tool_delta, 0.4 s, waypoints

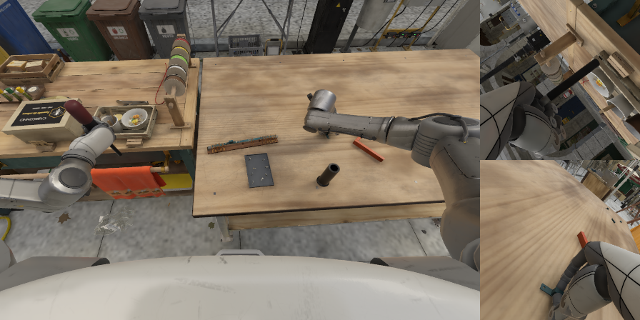R 390 674 558, 0 100 0, 98 0 18, 0, tips 18 41 122, 19 61 124, 7 48 69, -11 45 62. L -457 443 395, -71 9 69, -70 -11 -71, 0, tips 23 -67 114, 22 -45 68, 6 -43 69, -11 -40 64. Base. Head 0 58. Camera 681, 0 85 53, 100 0 0

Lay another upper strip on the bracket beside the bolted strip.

R499499493t500504499i500496498m500500501r500500500 L500500499501500501500t501497498i500500496m500492496r499493494 B500500500
